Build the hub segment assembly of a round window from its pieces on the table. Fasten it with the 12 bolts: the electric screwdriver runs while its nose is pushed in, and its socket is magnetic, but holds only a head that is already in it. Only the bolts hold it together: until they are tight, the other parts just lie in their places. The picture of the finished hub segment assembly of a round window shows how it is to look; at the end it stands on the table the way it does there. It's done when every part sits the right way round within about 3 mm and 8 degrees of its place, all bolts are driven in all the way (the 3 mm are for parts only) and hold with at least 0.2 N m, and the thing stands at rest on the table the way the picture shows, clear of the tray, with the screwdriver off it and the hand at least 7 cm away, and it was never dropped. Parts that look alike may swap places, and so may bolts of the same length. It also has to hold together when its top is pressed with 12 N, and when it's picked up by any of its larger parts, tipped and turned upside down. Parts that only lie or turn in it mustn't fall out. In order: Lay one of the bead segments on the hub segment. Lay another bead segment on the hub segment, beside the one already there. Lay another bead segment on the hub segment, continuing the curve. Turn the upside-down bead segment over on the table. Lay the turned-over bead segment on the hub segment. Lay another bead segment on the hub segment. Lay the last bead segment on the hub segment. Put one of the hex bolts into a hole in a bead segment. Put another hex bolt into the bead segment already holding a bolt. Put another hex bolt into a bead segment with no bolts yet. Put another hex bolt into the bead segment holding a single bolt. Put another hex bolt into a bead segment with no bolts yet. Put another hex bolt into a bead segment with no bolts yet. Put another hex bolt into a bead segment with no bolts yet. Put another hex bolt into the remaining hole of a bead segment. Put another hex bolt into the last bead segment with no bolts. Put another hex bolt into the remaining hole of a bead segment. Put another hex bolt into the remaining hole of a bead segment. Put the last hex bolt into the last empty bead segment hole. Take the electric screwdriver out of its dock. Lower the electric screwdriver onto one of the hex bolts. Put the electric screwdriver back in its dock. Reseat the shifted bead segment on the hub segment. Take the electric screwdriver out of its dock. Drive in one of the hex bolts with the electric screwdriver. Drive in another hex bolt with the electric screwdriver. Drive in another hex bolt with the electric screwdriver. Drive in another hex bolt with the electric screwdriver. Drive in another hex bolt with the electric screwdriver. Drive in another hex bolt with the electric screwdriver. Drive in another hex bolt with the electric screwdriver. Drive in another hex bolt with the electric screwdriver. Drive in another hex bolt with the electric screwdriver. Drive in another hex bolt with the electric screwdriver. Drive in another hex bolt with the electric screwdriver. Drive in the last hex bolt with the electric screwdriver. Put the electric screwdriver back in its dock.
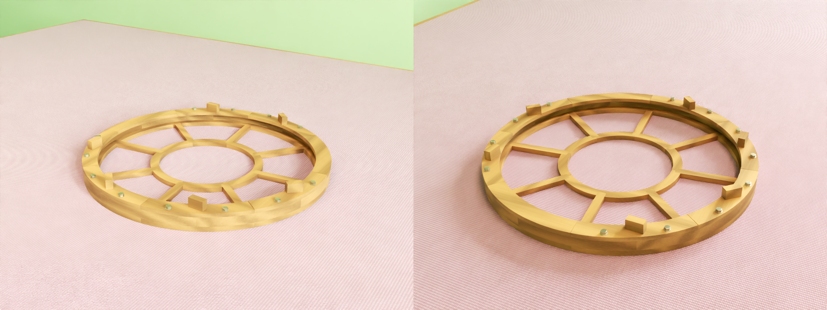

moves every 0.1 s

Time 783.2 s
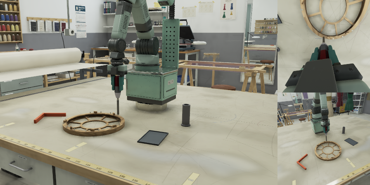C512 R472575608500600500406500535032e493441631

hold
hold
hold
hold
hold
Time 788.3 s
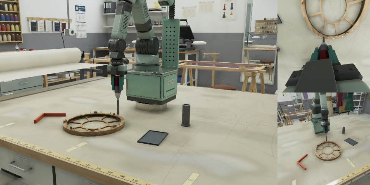C512 R472575608500600500406500535032e493441631

hold
hold
hold
hold
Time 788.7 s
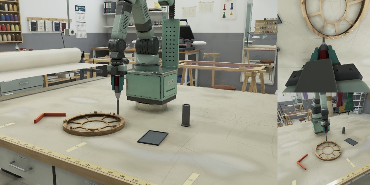C512 R472575608500600500406500535032e493441631

hold
hold
hold
hold
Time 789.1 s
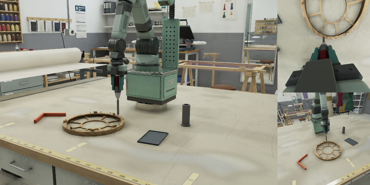C512 R472575608500600500406500535032e493441631

hold
hold
hold
hold
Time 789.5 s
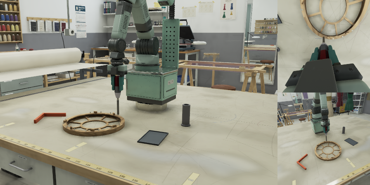C512 R472575608500600500406500535032e493441631

hold
hold
hold
hold
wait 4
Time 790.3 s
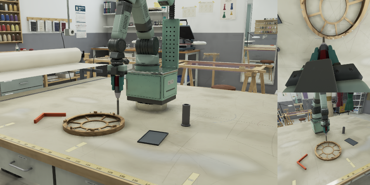C512 R472575608500600500406500535032e493441631

hold
hold
hold
hold
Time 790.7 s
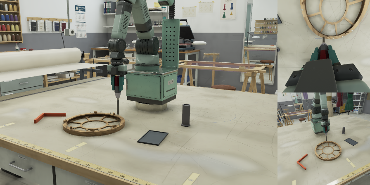C512 R472575608500600500406500535032e493441631

hold
hold
hold
hold
R500501501
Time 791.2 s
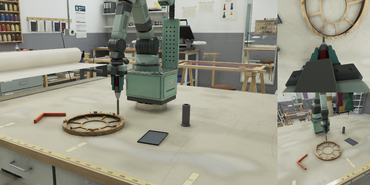C512 R472575608500600500406500535032e493441631

hold
hold
R500502501
hold
R501502501
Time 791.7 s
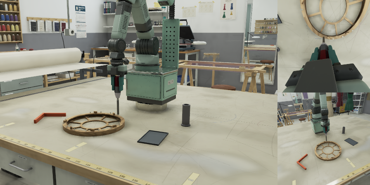C512 R472575608500600500406500535032e492441632

hold
hold
R501502501
R501503501
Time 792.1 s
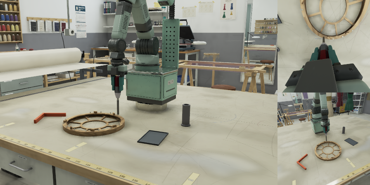C512 R472575608500600500406500535032e493441631

hold
R500503501
hold
R501503501
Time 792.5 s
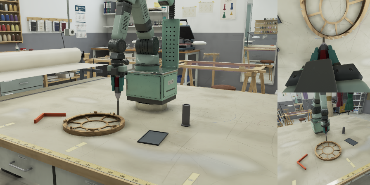C512 R472576608500600500406500535032e492441631

R501503501
hold
hold
hold
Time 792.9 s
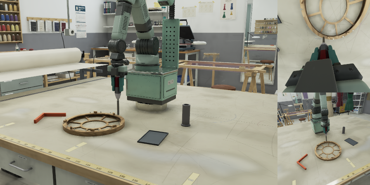C512 R472576608500600500406500535032e492441631

hold
hold
hold
hold
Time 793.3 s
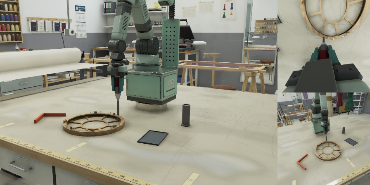C512 R472576608500600500406500535032e492441631

hold
hold
hold
hold
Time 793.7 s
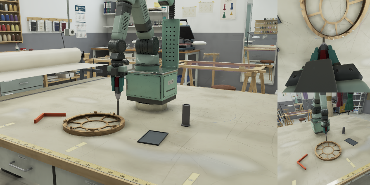C512 R472576608500600500406500535032e492441631

hold
hold
hold
hold
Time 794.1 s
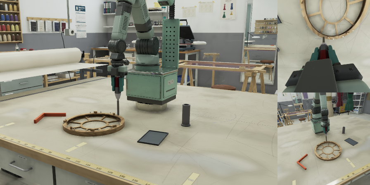C512 R472576608500600500406500535032e492441631

hold
hold
hold
hold
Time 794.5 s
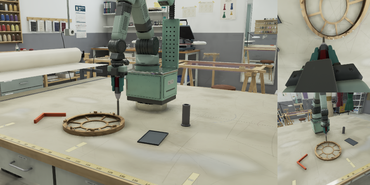C512 R472576608500600500406500535032e492441631

hold
hold
hold
hold
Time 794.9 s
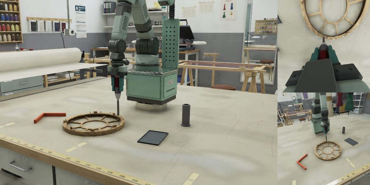C512 R472576608500600500406500535032e492441631

hold
hold
hold
hold
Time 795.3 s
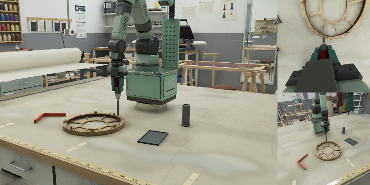C512 R472576608500600500406500535032e492441631

hold
hold
hold
hold
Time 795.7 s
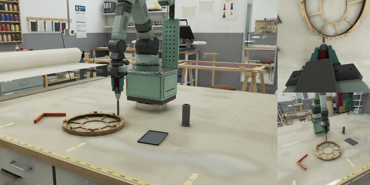C512 R472576608500600500406500535032e492441631

hold
hold
hold
hold
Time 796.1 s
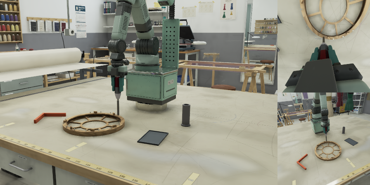C512 R472576608500600500406500535032e492441631

hold
hold
hold
hold
